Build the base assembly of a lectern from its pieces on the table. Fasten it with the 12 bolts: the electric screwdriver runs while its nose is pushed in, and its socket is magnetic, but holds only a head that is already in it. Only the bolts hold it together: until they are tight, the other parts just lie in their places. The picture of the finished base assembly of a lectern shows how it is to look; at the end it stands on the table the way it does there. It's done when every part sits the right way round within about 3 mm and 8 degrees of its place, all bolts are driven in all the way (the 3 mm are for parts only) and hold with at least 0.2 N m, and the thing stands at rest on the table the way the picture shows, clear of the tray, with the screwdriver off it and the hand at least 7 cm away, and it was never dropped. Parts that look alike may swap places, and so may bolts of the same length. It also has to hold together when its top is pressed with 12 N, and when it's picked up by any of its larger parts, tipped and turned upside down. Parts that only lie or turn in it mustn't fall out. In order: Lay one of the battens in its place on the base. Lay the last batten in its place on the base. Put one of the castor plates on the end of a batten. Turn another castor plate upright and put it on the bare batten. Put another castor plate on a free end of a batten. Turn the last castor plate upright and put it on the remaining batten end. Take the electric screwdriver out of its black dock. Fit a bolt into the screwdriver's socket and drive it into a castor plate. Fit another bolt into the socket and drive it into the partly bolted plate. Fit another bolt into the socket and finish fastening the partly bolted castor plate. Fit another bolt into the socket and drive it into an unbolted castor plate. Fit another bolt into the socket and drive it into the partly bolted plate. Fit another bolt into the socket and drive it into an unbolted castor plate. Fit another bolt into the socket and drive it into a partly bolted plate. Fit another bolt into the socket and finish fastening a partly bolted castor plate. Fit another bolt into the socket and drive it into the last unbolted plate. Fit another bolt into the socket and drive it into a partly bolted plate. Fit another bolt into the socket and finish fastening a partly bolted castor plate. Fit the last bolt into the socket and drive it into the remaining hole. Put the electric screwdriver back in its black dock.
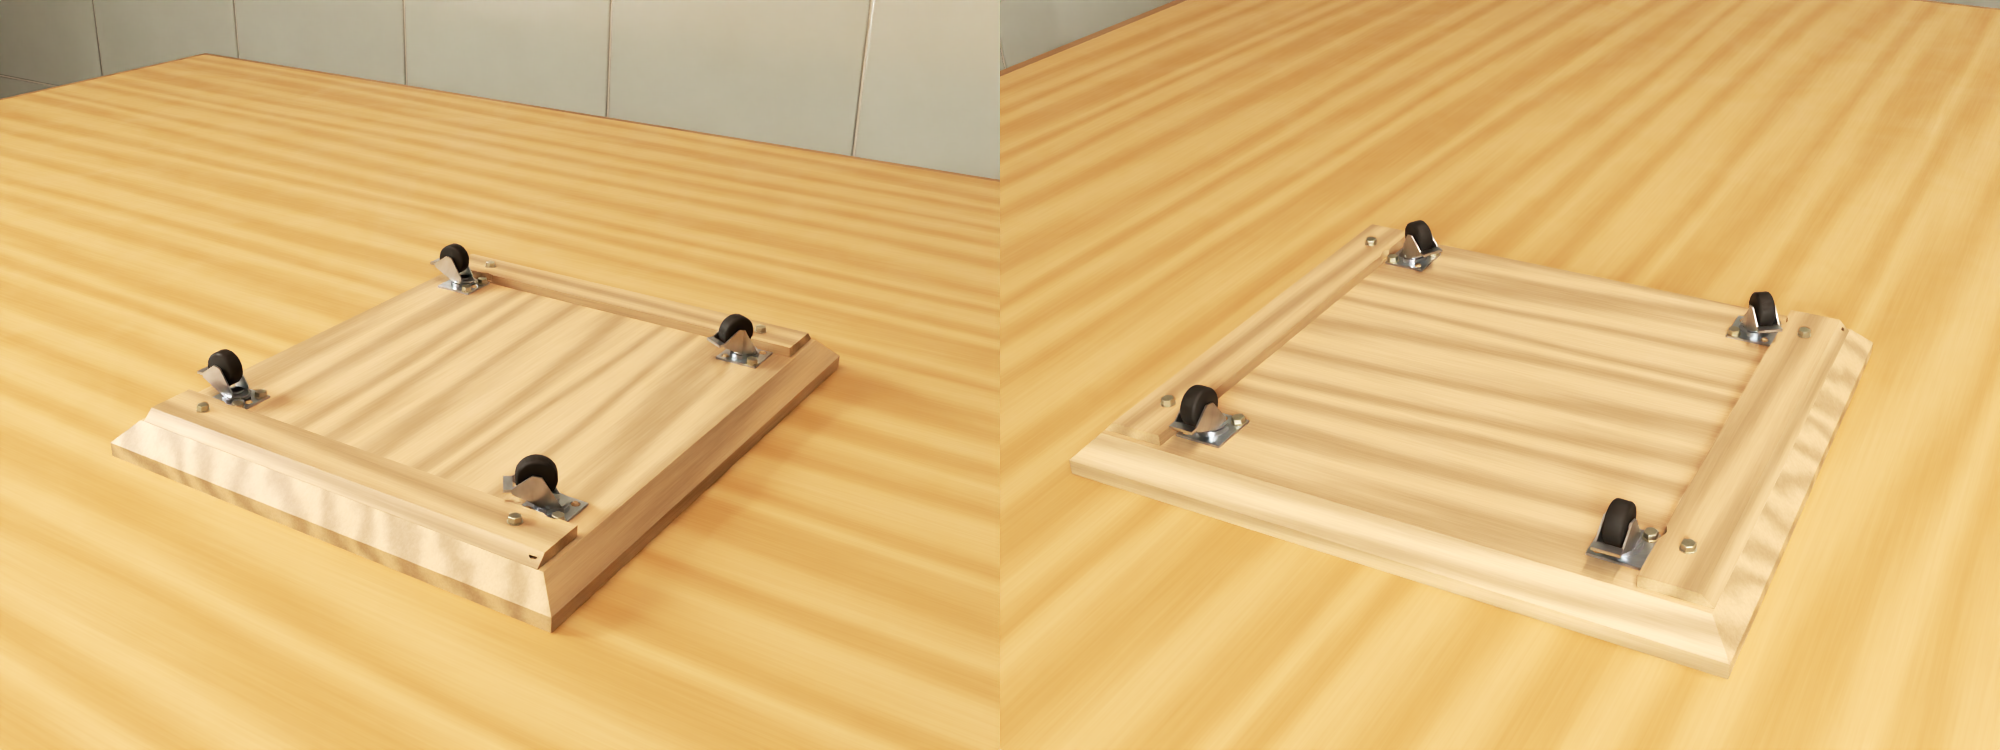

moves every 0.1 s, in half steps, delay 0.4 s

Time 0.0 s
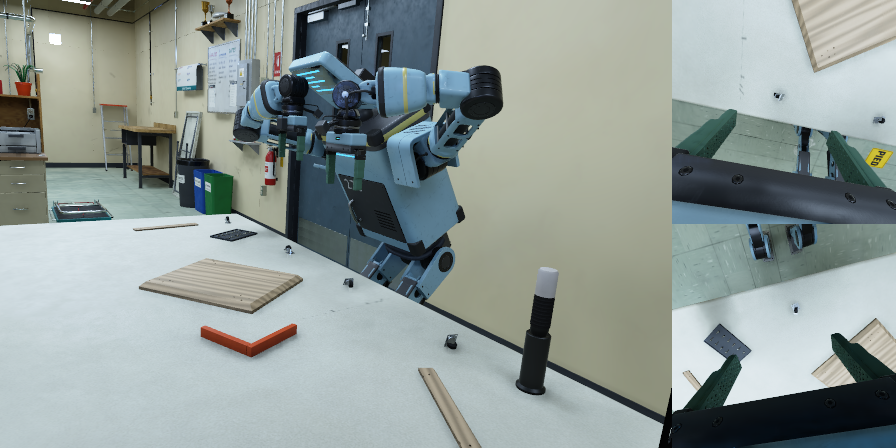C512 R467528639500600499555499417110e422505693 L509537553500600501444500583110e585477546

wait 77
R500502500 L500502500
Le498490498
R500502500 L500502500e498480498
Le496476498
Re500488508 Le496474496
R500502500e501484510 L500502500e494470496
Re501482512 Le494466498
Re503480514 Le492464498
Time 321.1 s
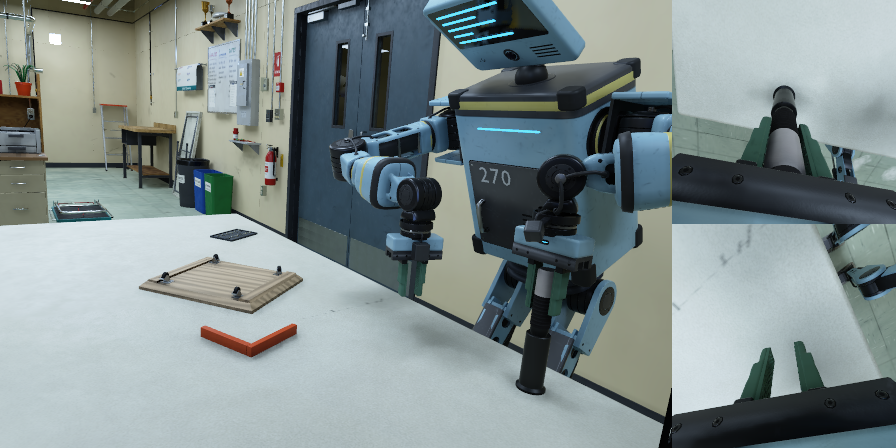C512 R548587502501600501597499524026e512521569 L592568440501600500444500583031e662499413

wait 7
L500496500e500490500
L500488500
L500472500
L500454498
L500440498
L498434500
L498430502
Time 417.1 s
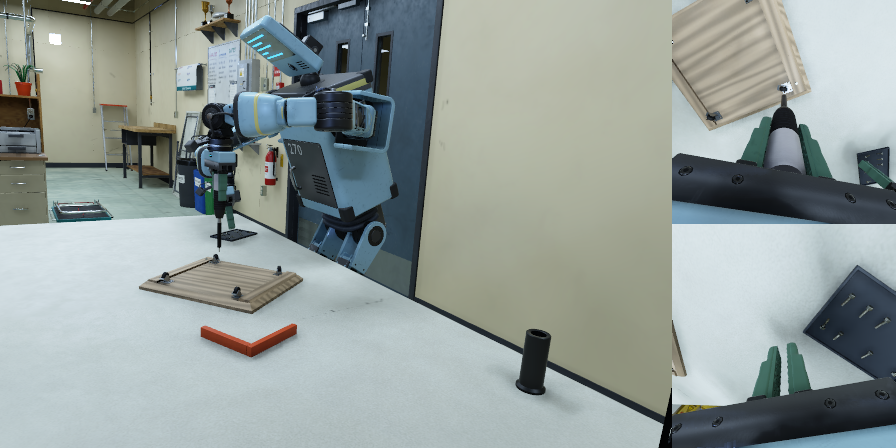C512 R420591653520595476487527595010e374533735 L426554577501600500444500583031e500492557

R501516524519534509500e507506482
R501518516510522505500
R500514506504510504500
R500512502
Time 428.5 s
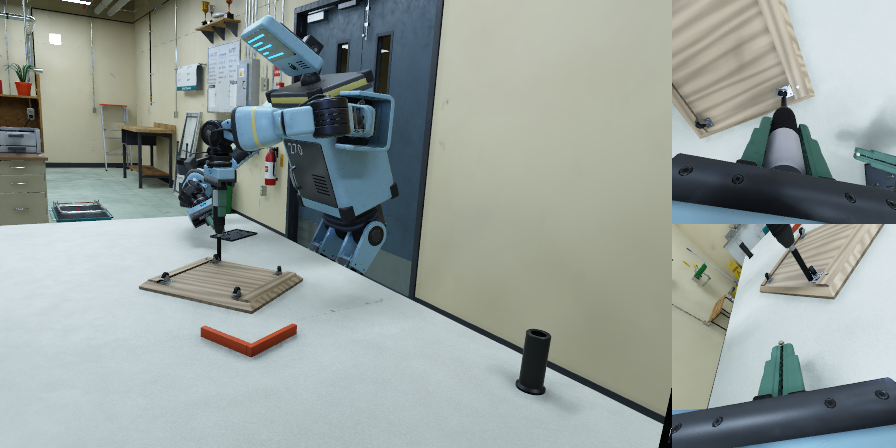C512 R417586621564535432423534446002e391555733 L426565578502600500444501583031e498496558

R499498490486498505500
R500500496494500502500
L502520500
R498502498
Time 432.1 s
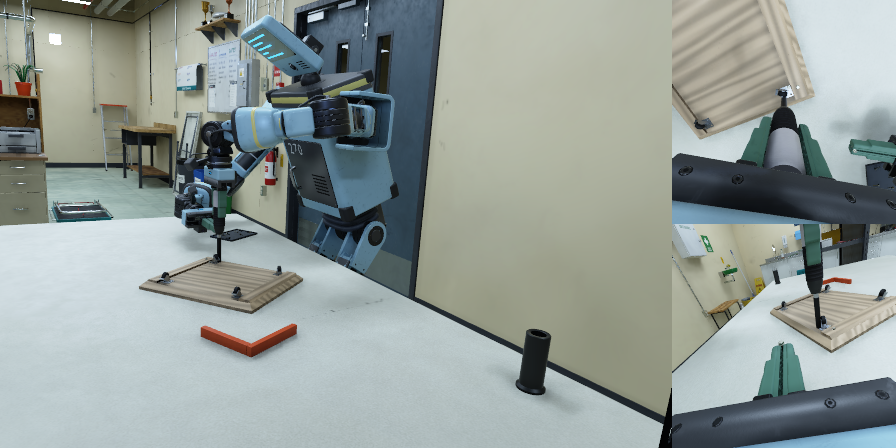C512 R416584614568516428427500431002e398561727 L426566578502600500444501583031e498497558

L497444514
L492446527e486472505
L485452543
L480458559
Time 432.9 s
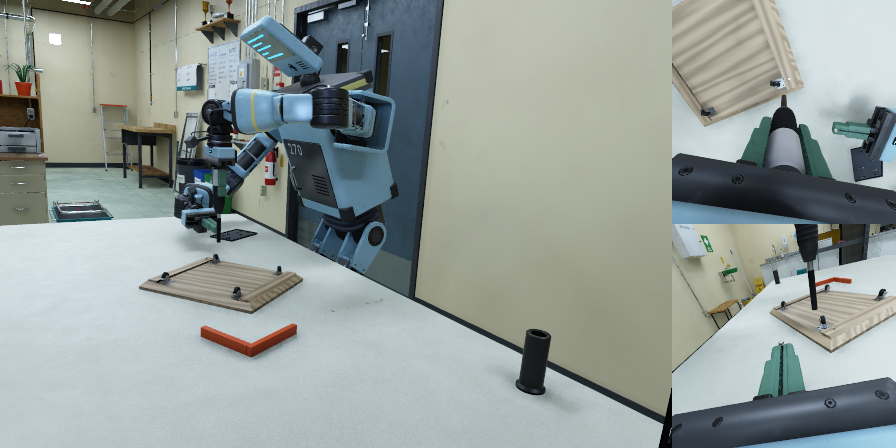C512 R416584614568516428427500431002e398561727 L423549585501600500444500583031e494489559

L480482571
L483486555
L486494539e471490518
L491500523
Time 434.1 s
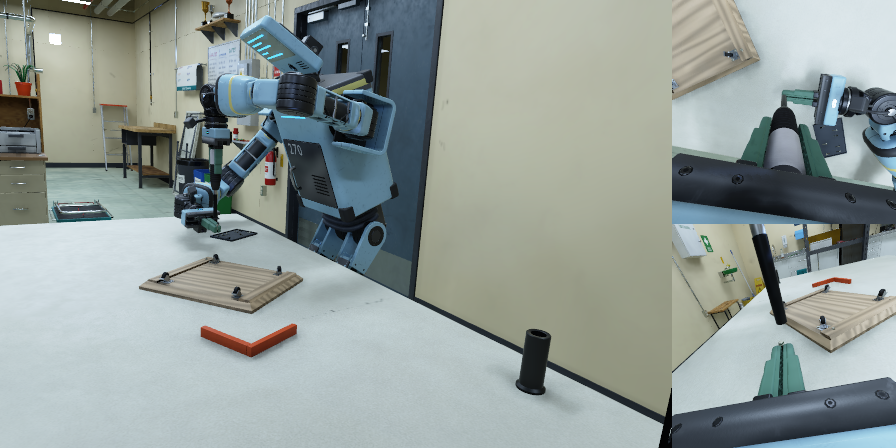C512 R416584614568516428427500431002e398561727 L414541614501600500444500583031e476483569

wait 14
L504504502
L510512503
L510518503
L506520504
L502518502
R500498500 L500514502
L498508500
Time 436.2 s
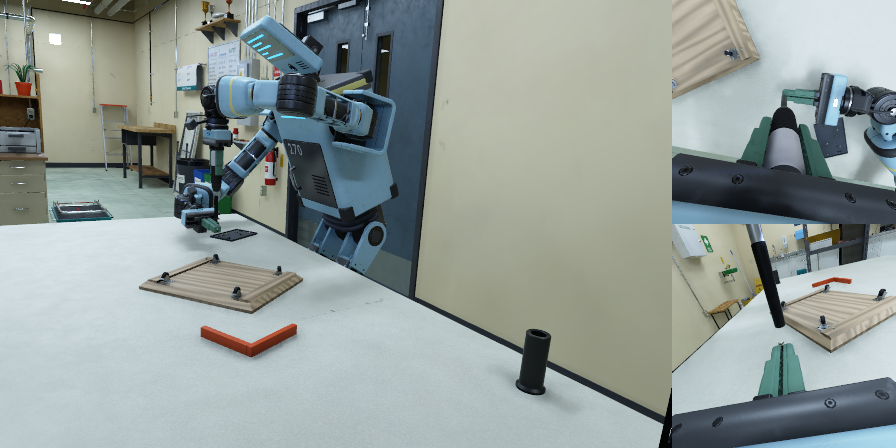C512 R416584614568516428427500431002e398561727 L415543614501600500444500583031e477485568

L496506498
L500504498
L506504500
L506502502
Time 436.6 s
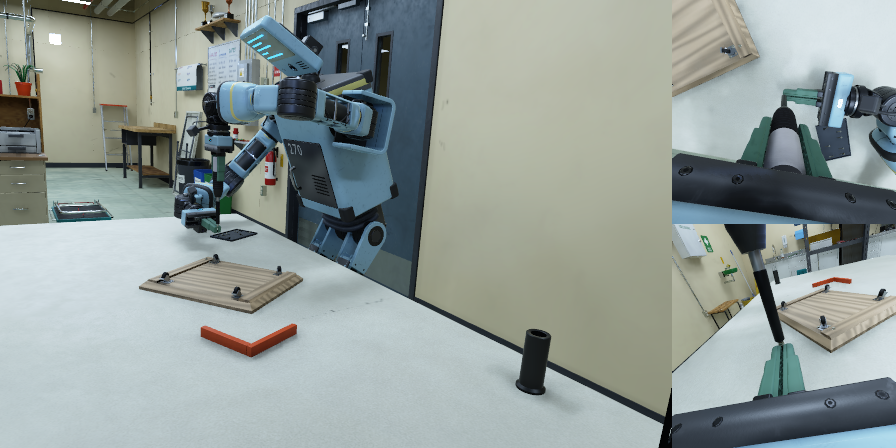C512 R416584614568516428427500431002e398561727 L416547615501600500444500583031e476487568

L500502506
L496502504
L494504500
L498504496
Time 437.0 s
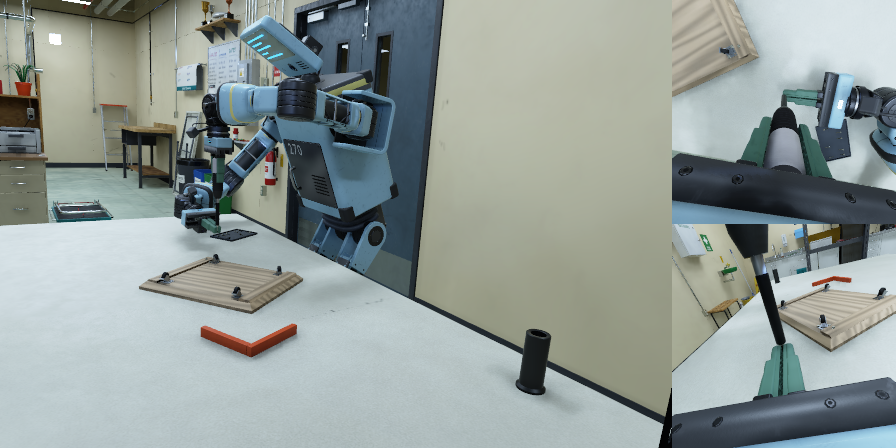C512 R416584614568517429428500431002e398561727 L416547615500600500444500583031e477487567

L502504496
L504504500
L502506502
L500510502
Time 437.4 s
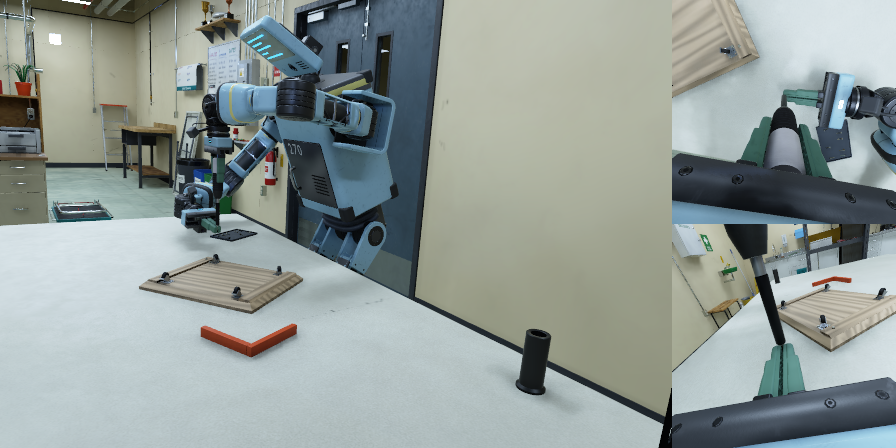C512 R416584614568517428427500431002e398561727 L415547615501600500444501583031e476487568

L500516502
R500496500494498494500 L500516500
R500496500489500491500
R502494500487500489500
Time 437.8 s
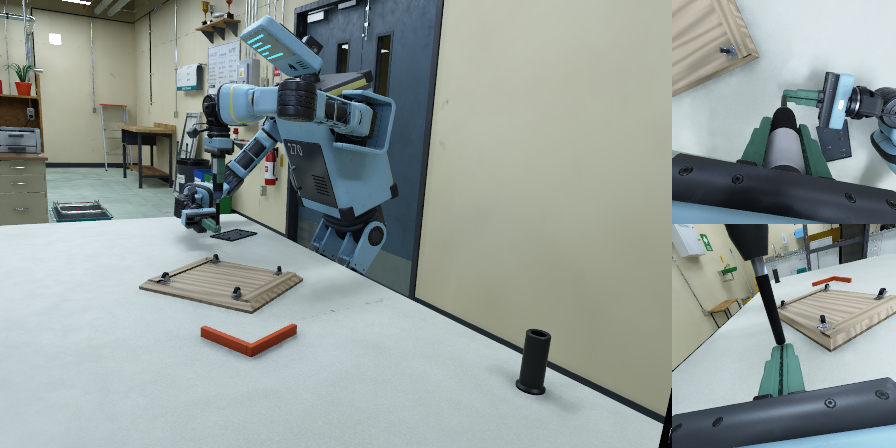C512 R416584614568517428427500431002e398561727 L416548615501600500444500583031e476487568

R502494500487500487500
R502496500489500491500 L502502500
L502500500
R500494500 L500500502
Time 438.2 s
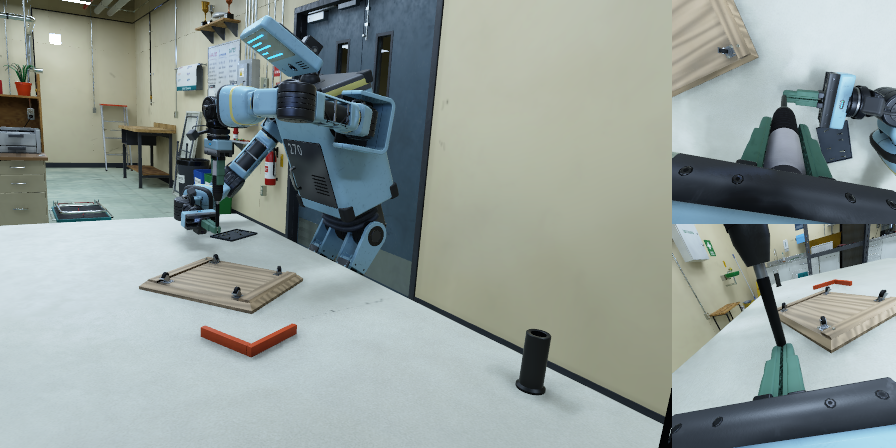C512 R416585614568511428427500431001e401563726 L415549615501600500444500583031e476488568

hold
R500498500
L500504500
hold
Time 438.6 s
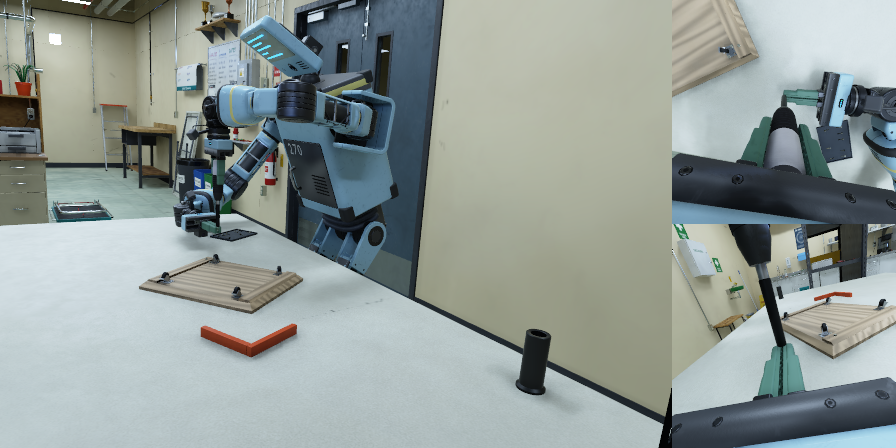C512 R416584614569504427427500431002e403564725 L416548615501600500444500583031e476488568

hold
hold
hold
hold
hold
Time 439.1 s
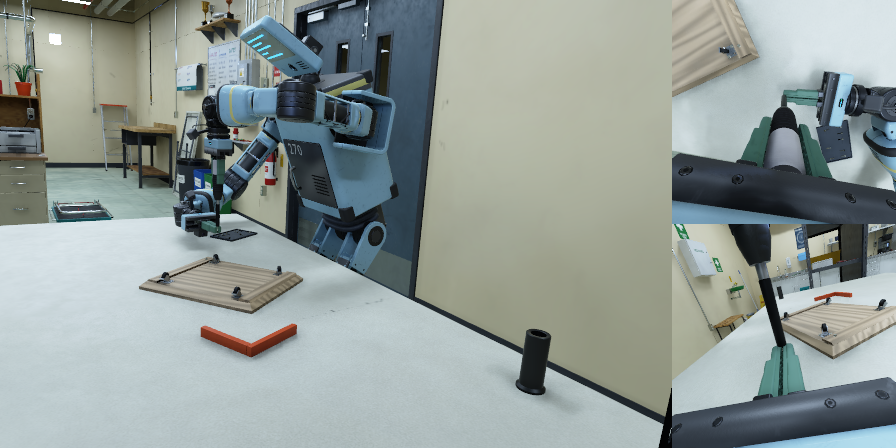C512 R416584614569504427427500431002e403564725 L416548615501600500444501583031e476488568

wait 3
R500498500500500500514
R500498500500500500510
hold
hold
L502500502
L502494500
L500486500
L500474500e502482502
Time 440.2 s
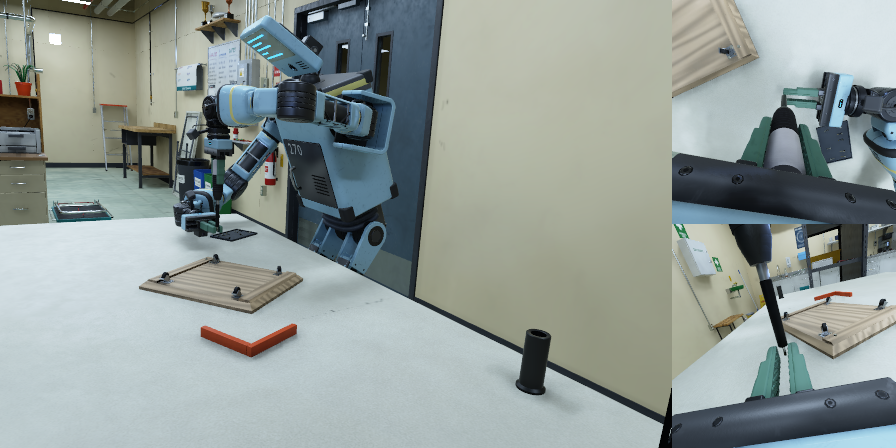C512 R416584614569504428427500431012e403564725 L415548615501600500444500583031e476488568

L500468502
L500472502
L500484502
L498490500
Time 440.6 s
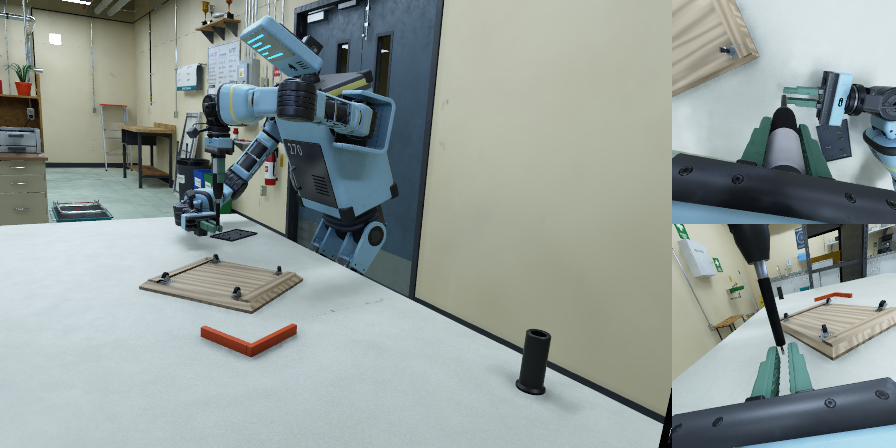C512 R416584614569504427427500431012e403564725 L416546615501600500444500583031e477486568

hold
hold
hold
hold
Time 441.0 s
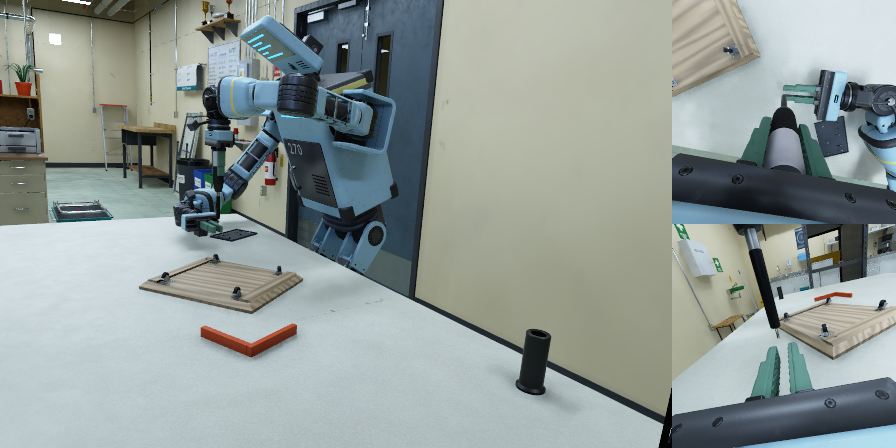C512 R416584614569504428427500431012e403563725 L416542615501600500444500583031e477484568

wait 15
R500500500500500500503
R500502504508500498500 L506500494
R501502510518502495500 L513500485
R499504520533504490495 L526502470
R500506530549508485500 L539504456
R500508540563514480500e437454552 L549506443e564502468
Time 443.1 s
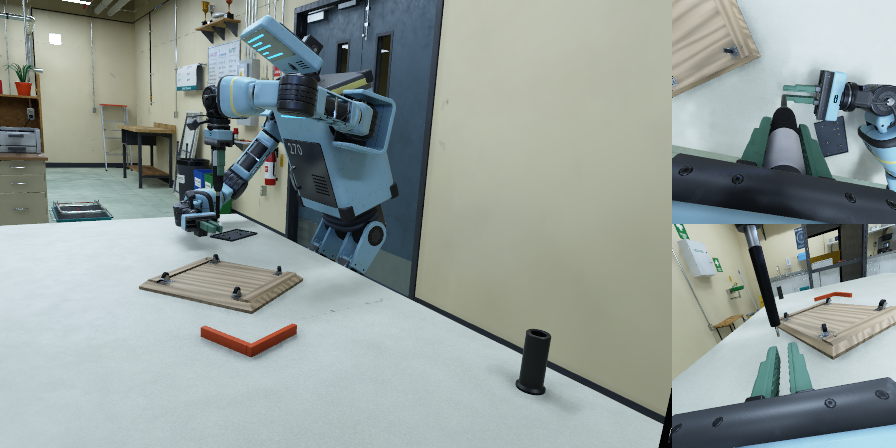C512 R416584614569505428427502431015e402563725 L416542614501600500444500583031e477484568

R499508544569518478500 L554506439
R497510546571520480500 L554506437
R497510546569524480500 L552510439
R497508546565528482500 L553508441
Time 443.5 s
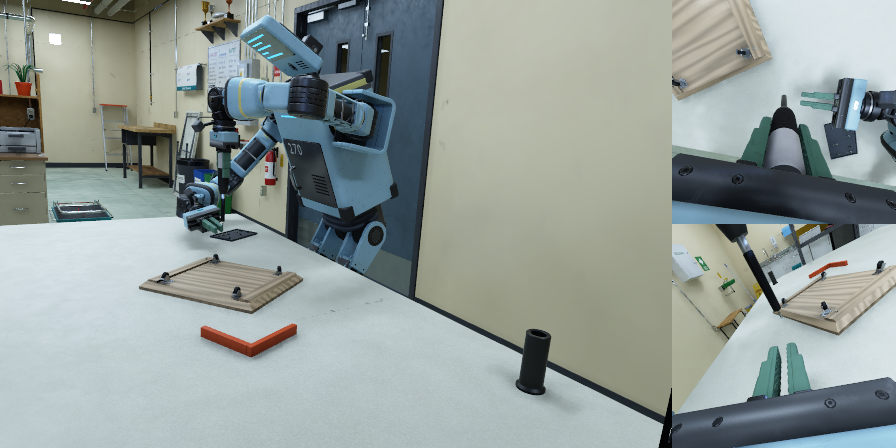C512 R416585620566524428425532442009e393558734 L424543605501600500444500583031e488485562

R497508544561530484500 L551506443
R497506542557534485500 L549504445e568504490
R496506540555536487500 L547506447
R496506538553538489500 L547506447
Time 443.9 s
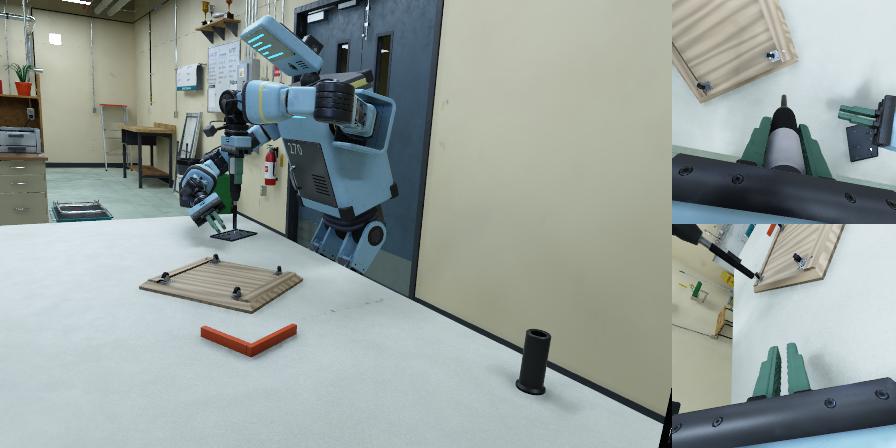C512 R415587630558550436425563481009e380542741 L436545592501600501444500583031e504488557

R496506538552540491500 L547506447
R496506540550542493500 L547506447
R495506544550546495500e494484498 L549506445
R493508547552552497500e502508504 L553506443
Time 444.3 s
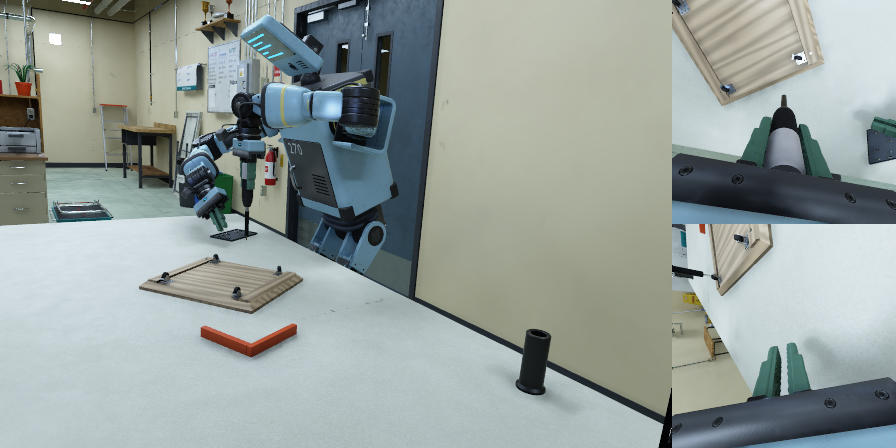C512 R415589639548570447433568528009e373529741 L446547580501600501444500583031e519490555

R493506551552562501500e506522504 L553508441
R493504555552568505500 L549512441
R493504556551574509500 L539516454
R493504555547574513500 L528516468
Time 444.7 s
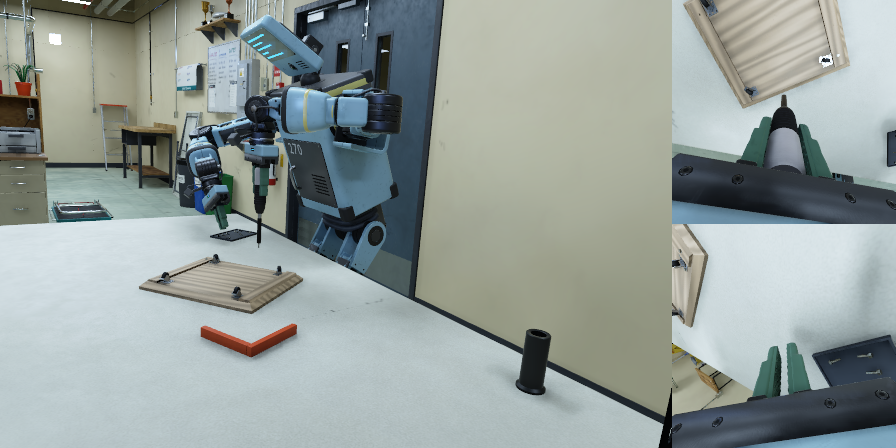C512 R413590649535586461453551572009e371525741 L457548568501600501444500583031e533492556

R495508550541568514500 L515516483
R497510544533560514500 L506512494
R498516534523544513500 L500506500
R497518522515528509500
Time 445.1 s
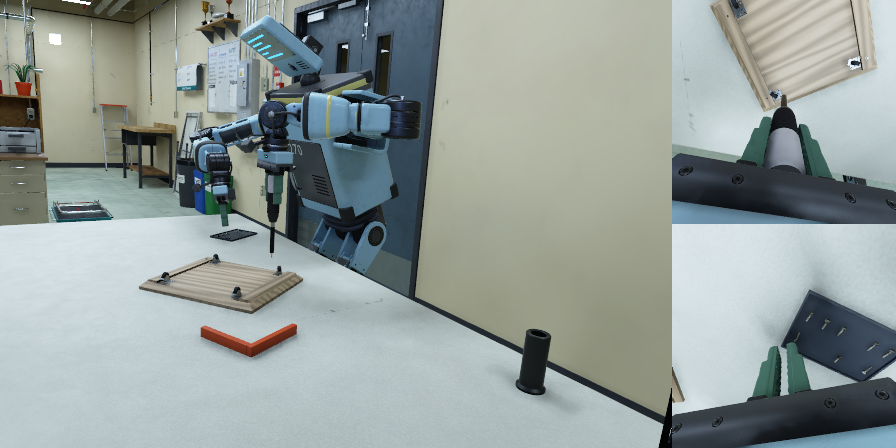C512 R412591661513598483498518598009e371526739 L466552558501600501444500583031e543495558

R499516512508514504500
R498514504
hold
R500502500500500500500
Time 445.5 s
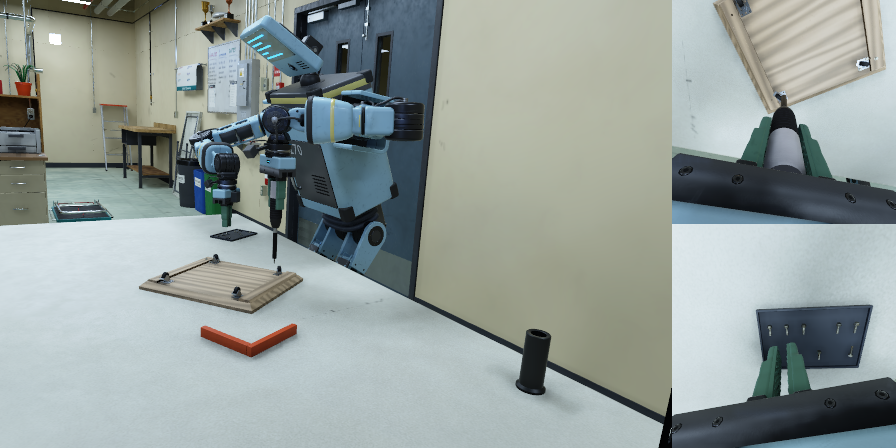C512 R411594668501600498531502595009e373528736 L467554557501600501444500583031e544495558

hold
hold
hold
hold
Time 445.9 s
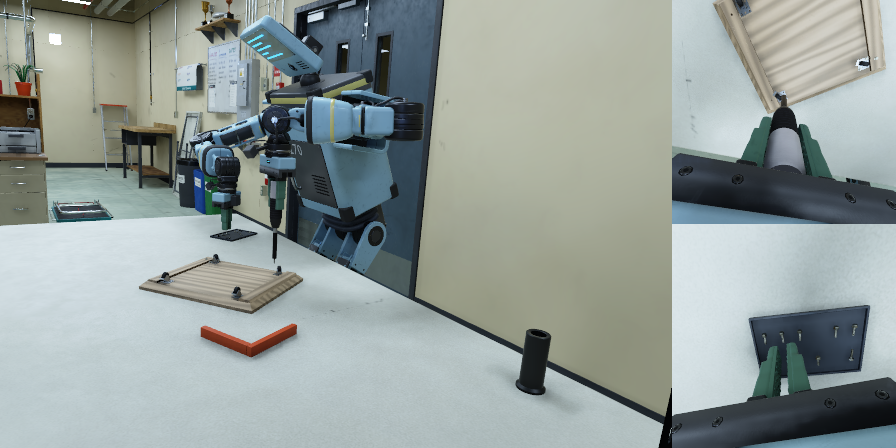C512 R411596669500600500533500594009e373529736 L467554557501600501444500583031e544495558

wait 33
R500502500500502500500 L500500500
R500508500500506500500 L500506500
R498514498500510500500 L502514500
R498520498500512500500 L502522498
R498522500500512500500 L502526498e498498500
R500520500 L500524500
R500516498 L498518502
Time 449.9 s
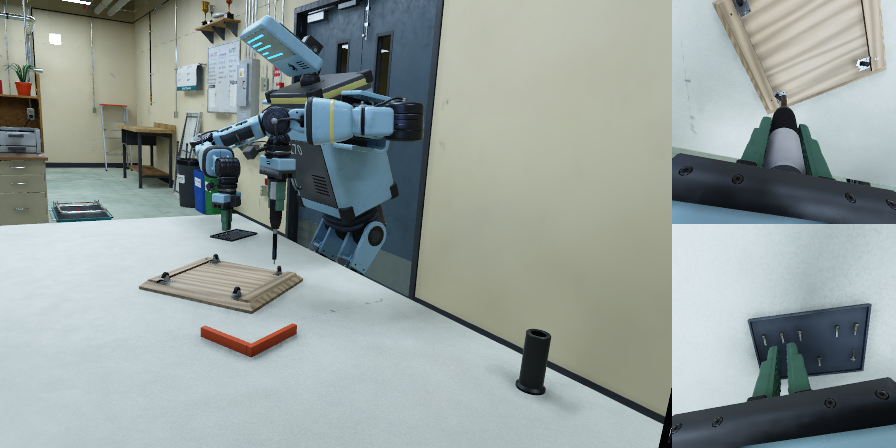C512 R410598669500600500537500593009e373531736 L467556557501600501444500583031e544496558

R502514500 L500514502
R500508500 L498506500
L500504500
L500502500
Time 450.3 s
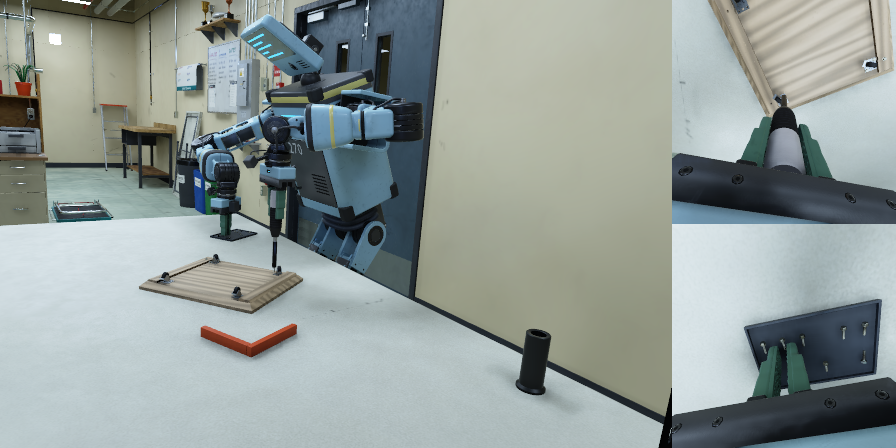C512 R410602668500600500542500591009e375533736 L467561557501600501444500583031e543496558

hold
R500506502500502500491
hold
hold
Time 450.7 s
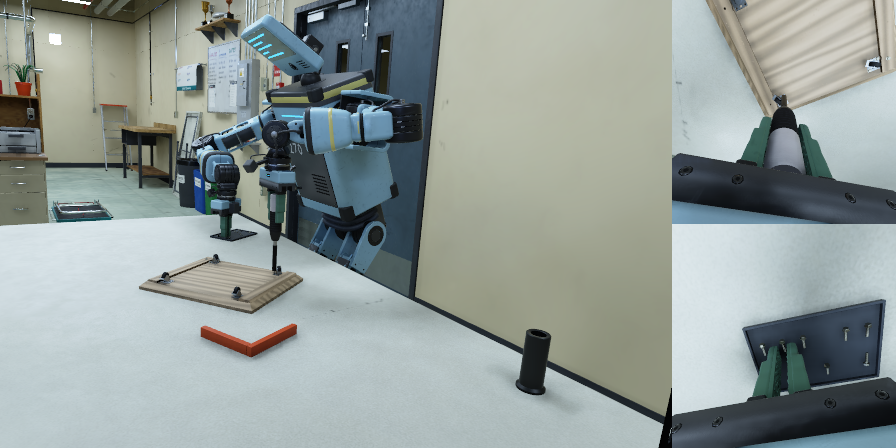C512 R410602668500600500542500591009e375533736 L467563557501600501444500583031e543496558

hold
hold
hold
hold
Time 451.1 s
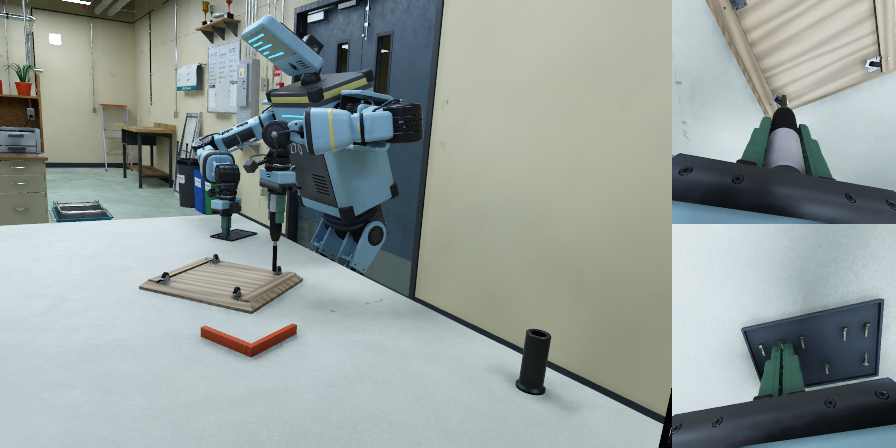C512 R410602669500600500543500590001e375533736 L467563557501600501444500583031e543496558

hold
R500506500
hold
hold
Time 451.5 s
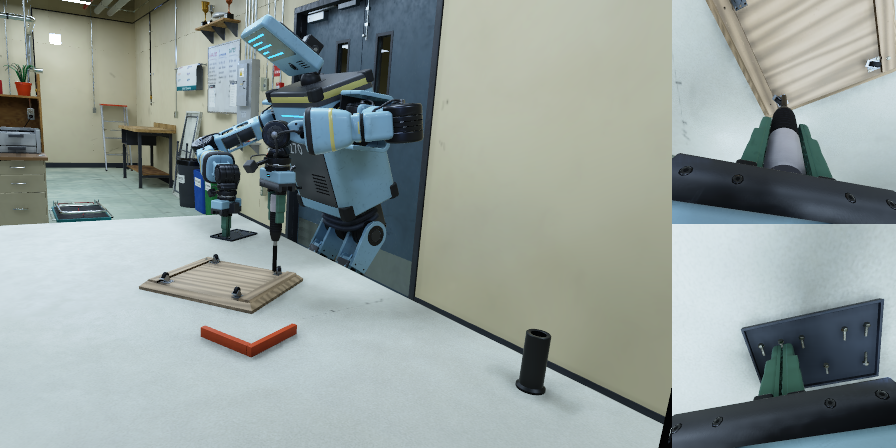C512 R410602669500600500543500590001e375533736 L467563557501600501444500583031e543496558

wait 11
R500502500 L500502500
R500496500 L500508502
R500486496498494498500 L500510502
R502476492494486496500 L500510502
R501474482490476493500e488480503 L500514500
R502478472485464491500 L500516500
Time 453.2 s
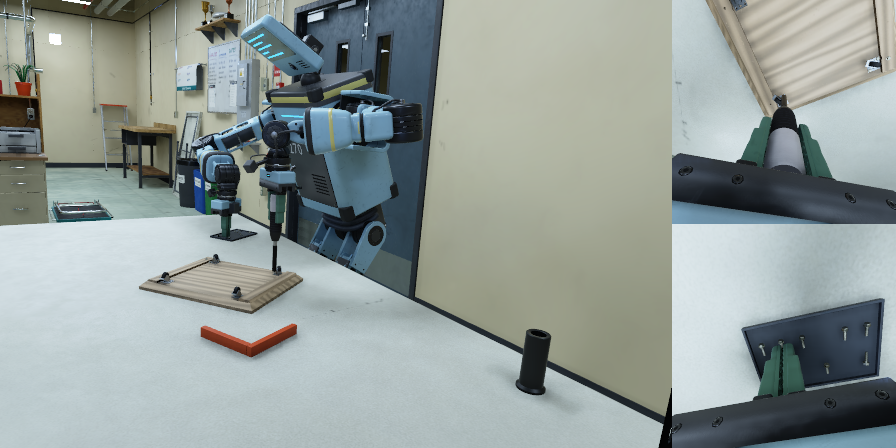C512 R410602668500600500543500590002e375533736 L467563557501600501444500583031e543497558

R504484466479454489500 L500516500
R506488460473446488500
R505492456469442488500 L502516500
R505494456467440490500
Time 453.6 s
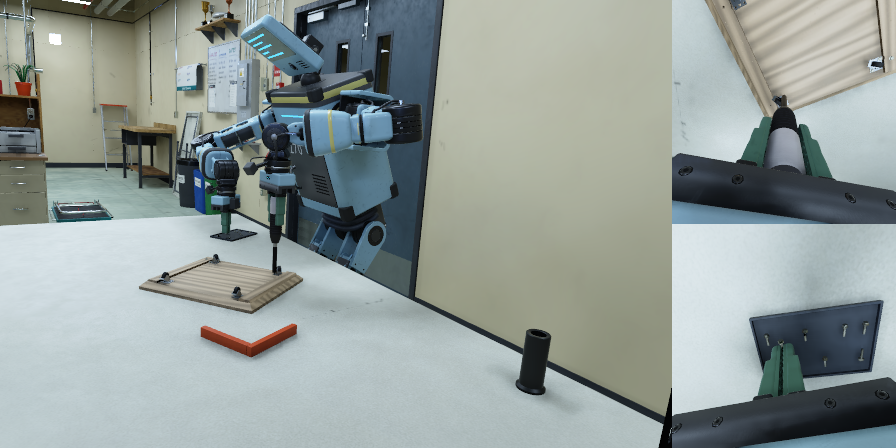C512 R411597666504600494530504595002e373529736 L467564557501600500444500583031e543497558

R503492456463442492500e499496510
R503492456462444496500 L500516500
R501490456460444498500
R503490456458446501500
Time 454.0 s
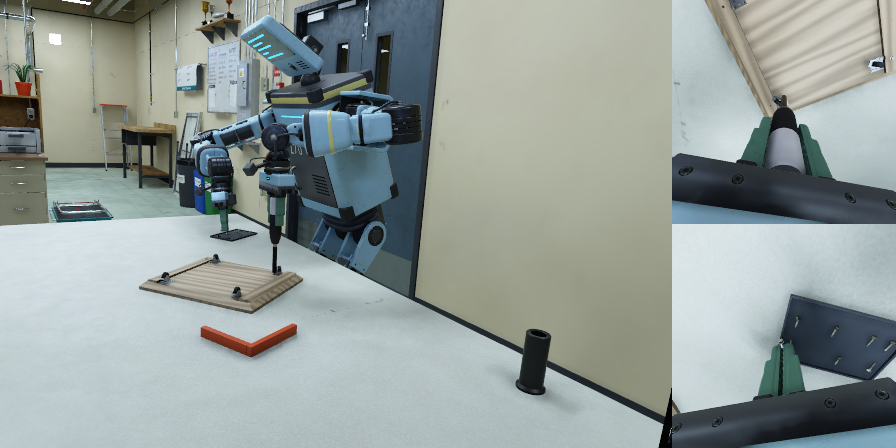C512 R412595657518596479490523597002e373529739 L467564557501600500444500583031e543497558

R503490456454448503500
R505490458452450505500 L502516500
R505490458450452507500
R503490458451454511500 L500516500
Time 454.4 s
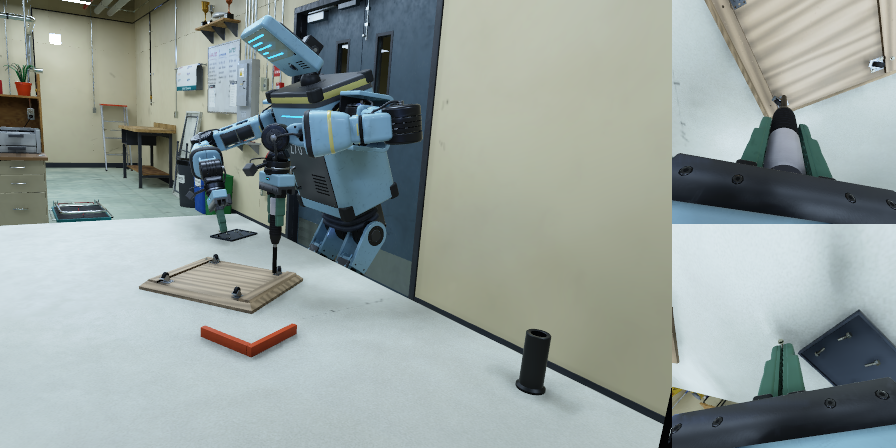C512 R413593648534587463454549574002e373529740 L467565557501600500444501583031e542497558

R503490456449456513500 L500516500
R503490456445460513500
R503490458443462513500 L500518500
R504490460443466517500
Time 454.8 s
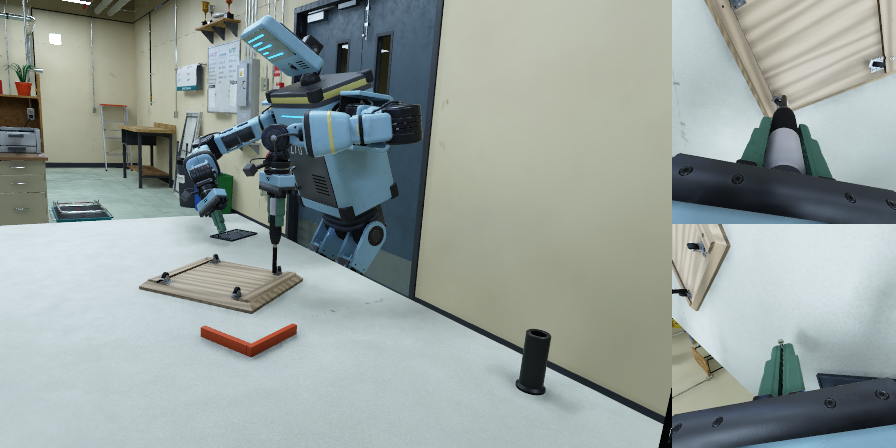C512 R414591639547573450431566531002e375535740 L467565557501600500444500583031e543497558

R505490458441468520500
R503490458441472520500
R504490460439476520500
R504488460437478522500 L502518500
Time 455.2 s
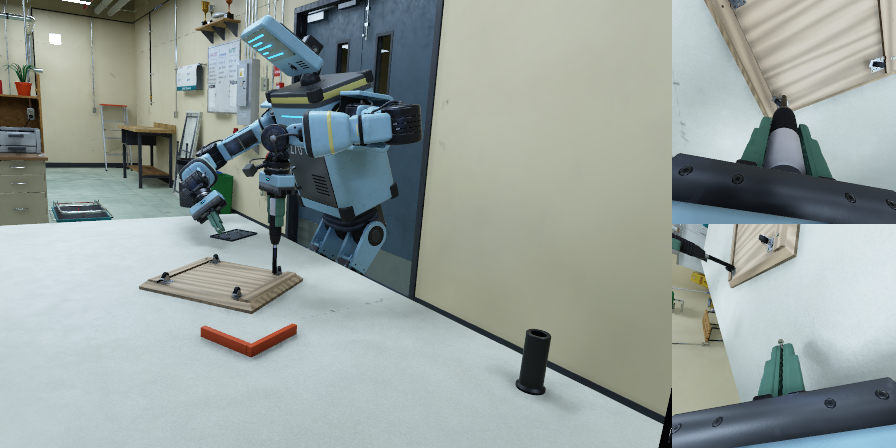C512 R415589629557555439423561482002e381545738 L467565557502600500444501583031e542497558

R504488464443482519500
R500490468451486517500
R501494476463492514500
R501496484477494509500
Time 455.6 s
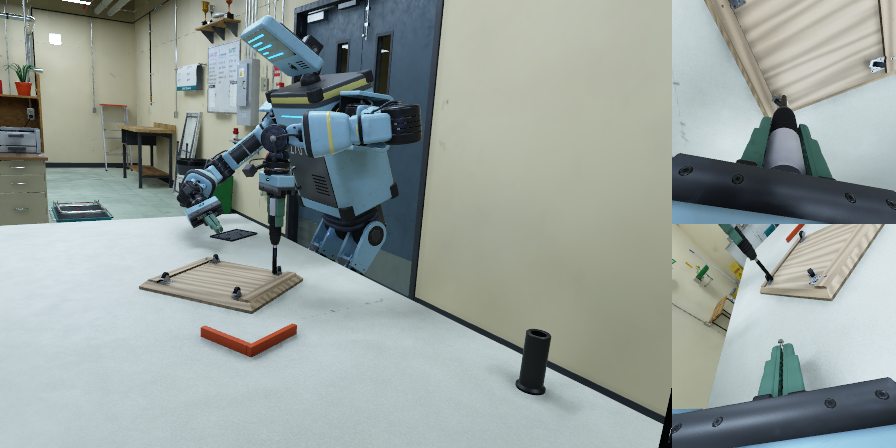C512 R416586621564534431423533445002e391556733 L467565557502600500444501583031e542497558

R500498492488498505500
R500500496496500502500 L502518500
hold
hold
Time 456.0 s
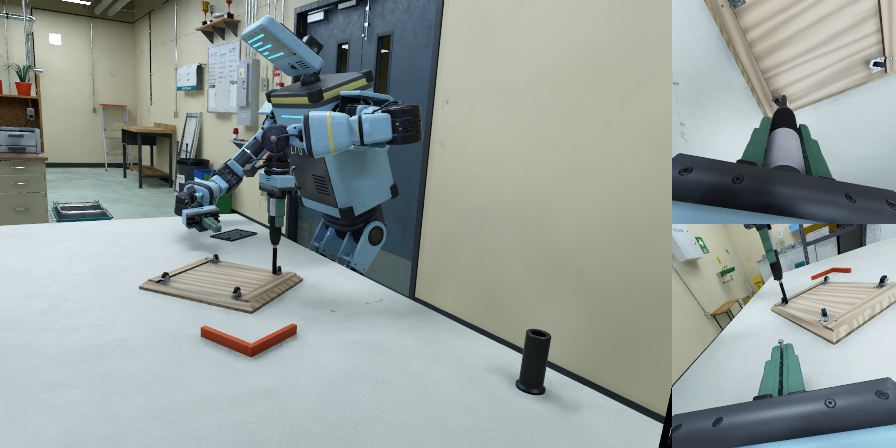C512 R416584615568518429427503432002e398560727 L467565557501600500444500583031e542497558

hold
hold
hold
hold
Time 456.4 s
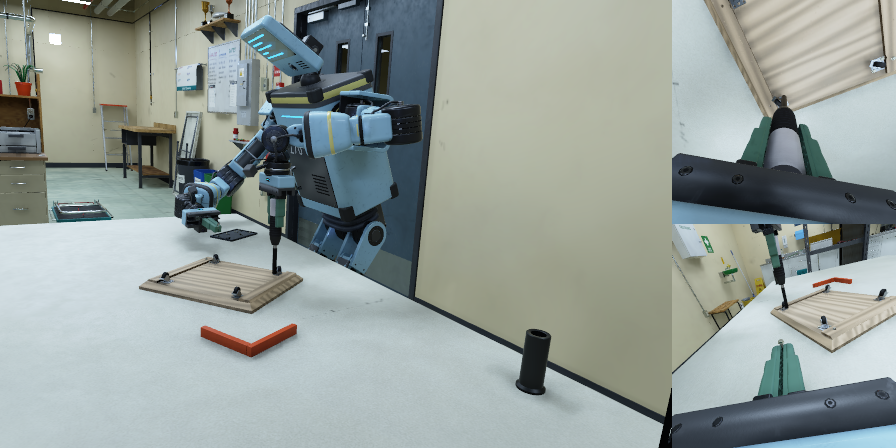C512 R416584614568516428427500431002e398561727 L467565557501600500444500583031e543497558

hold
hold
hold
hold
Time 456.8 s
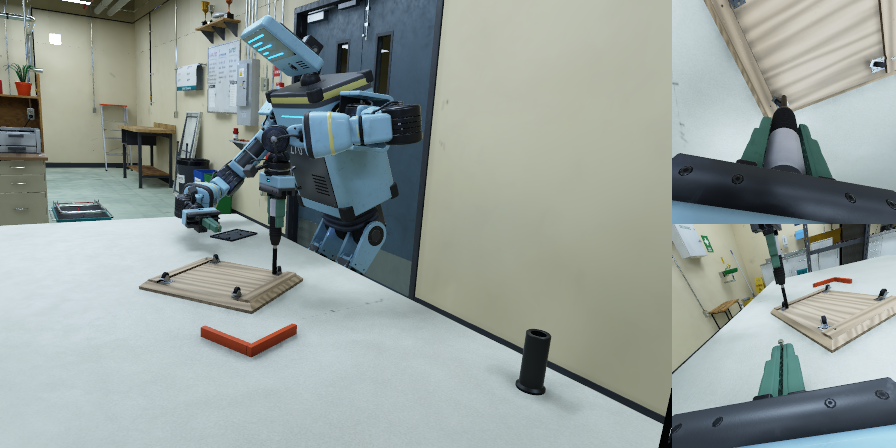C512 R416584614568516428428500431002e398561727 L467565557501600500444500583031e543497558

hold
hold
hold
hold
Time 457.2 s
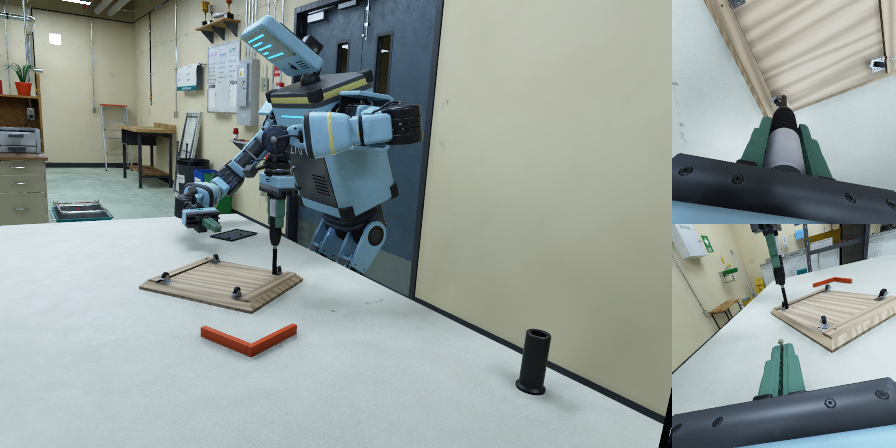C512 R416584614568516428428500431002e398561727 L467566557501600500444500583031e543497558

hold
hold
hold
hold
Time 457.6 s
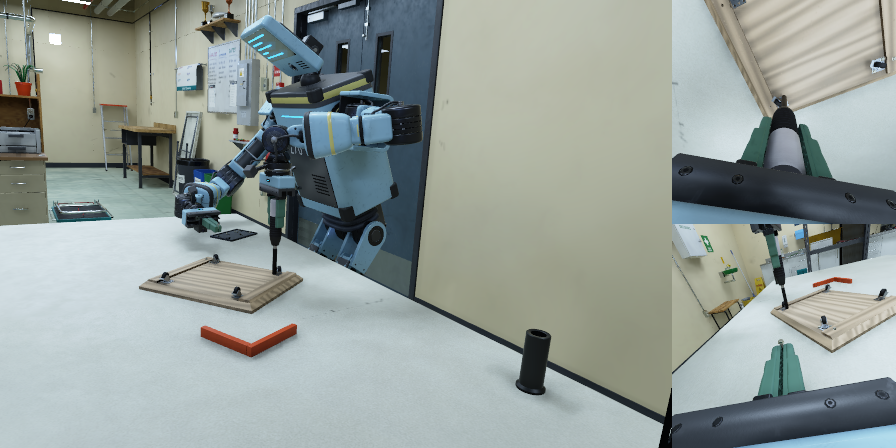C512 R416584614568516428428500431002e398561727 L467566557501600500444500583031e543497558

hold
hold
hold
hold
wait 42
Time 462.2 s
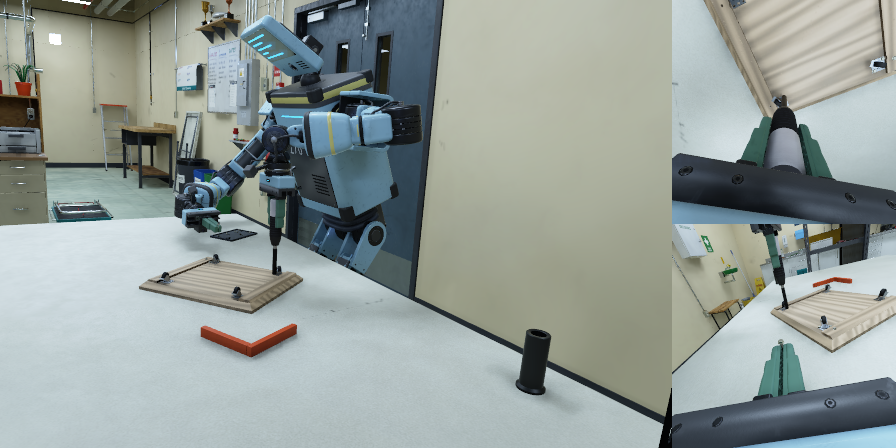C512 R416584614568516428428500431002e398561727 L467566557501600500444500583031e543497558

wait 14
L502508500
L502498502
L502480500
L500464502
L494446506
L487444517
L474452530e474480494
L458464541
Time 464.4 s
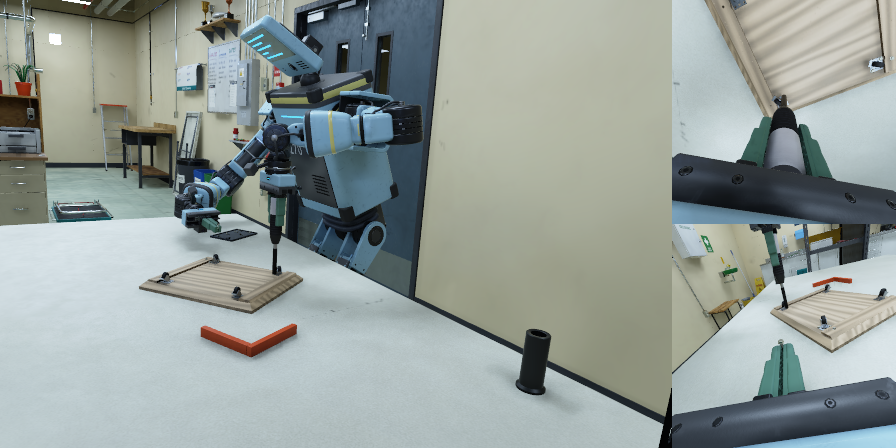C512 R416584614568516428428500431002e398561727 L467563557500600501444500583031e544497558

L445472555
L438478566
L434482570
L434484572e414480497
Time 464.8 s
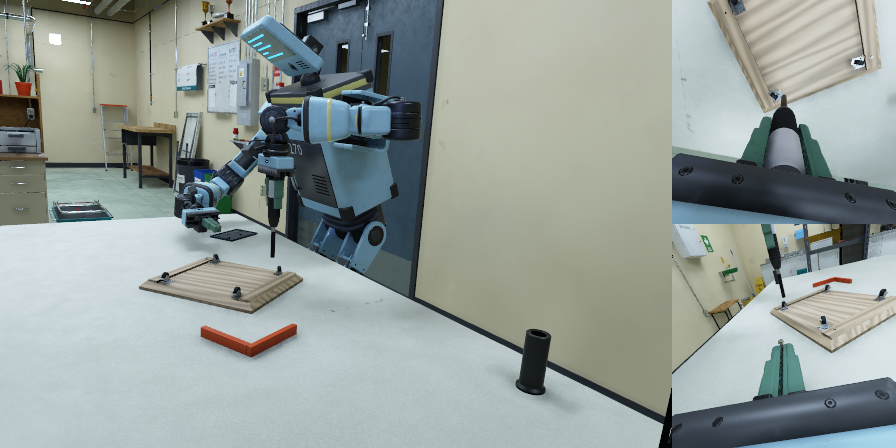C512 R416584614568516428428500431002e398561727 L463552562501600501444500583031e538493557

L432482574
L430480574
L432480574
L434482574e409482519
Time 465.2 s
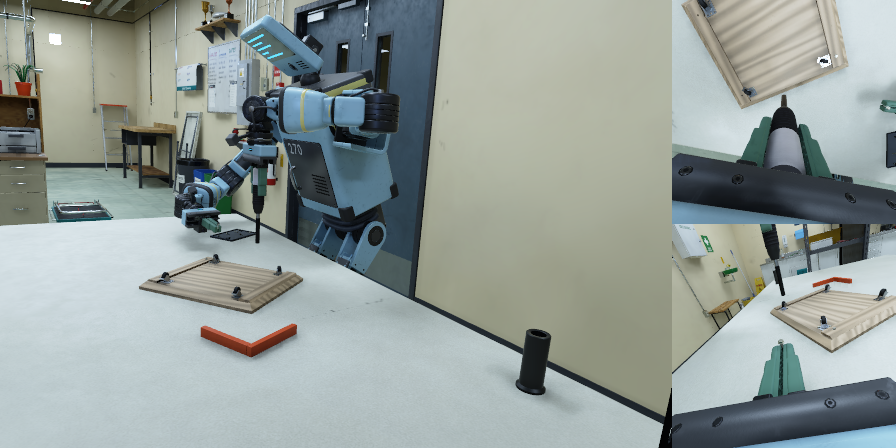C512 R416584614568516428428500431002e398561727 L449547576501600500444500583031e521490555

L434482572
L436482572
L438482570
L444488563e426486536
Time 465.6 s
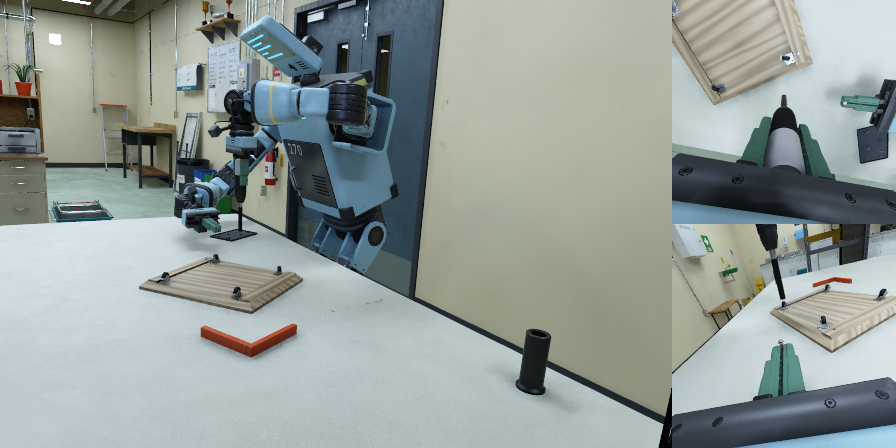C512 R416584614568516428428500431002e398561727 L434544592501600500444500583031e500486558

Re502494498 L455494551
L468500536
L481504519
L492510506
